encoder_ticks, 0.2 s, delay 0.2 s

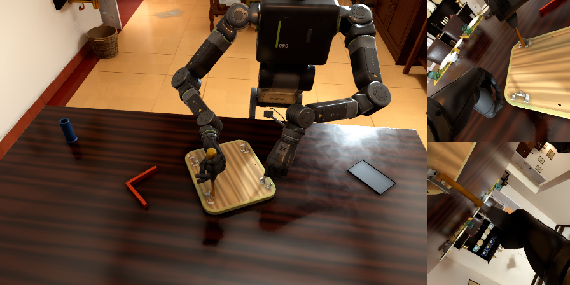R joints 33 40 -36 91 -11 -24 -30, 660 -300 186, 86 -50 -9, 49 87 -6, 0, tips 15 55 118, 25 46 124, 5 38 119, -10 39 73, -22 37 70. L joints 63 10 -71 80 38 -66 37, 543 -69 100, 0 0 -100, -87 50 0, 0, tips 18 -41 106, 20 -51 108, 7 -44 68, -10 -42 60, -21 -40 54. Torso joints 304. Base. Camera 1299 -185 943, -73 -8 -68, -11 99 -1
2424,2498,1634,3083,1921,1772,1712,0,15,55,118,25,46,124,5,38,119,-10,39,73,-22,37,70,2762,2159,1240,2956,2479,1298,2468,0,18,-41,106,20,-51,108,7,-44,68,-10,-42,60,-21,-40,54,304,0,0,2048

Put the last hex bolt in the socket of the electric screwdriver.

2424,2503,1634,3087,1925,1770,1712,0,12,64,113,21,40,122,5,38,118,-10,40,66,-21,39,60,2762,2159,1240,2957,2479,1298,2468,0,18,-43,105,20,-47,106,7,-44,67,-10,-42,60,-21,-40,54,304,0,0,2048
